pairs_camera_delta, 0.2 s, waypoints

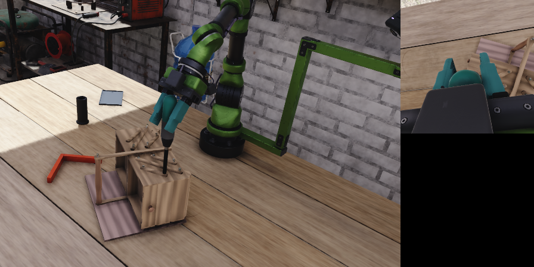R -85 -25 835, -47 88 -6, -78 -38 49, 37. Camera 708, 12 -87 -49

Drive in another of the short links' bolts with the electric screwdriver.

position x=-1 y=+4 z=+2 rotation rx=-0.2 ry=+0.6 rz=+0.1 grip=-10
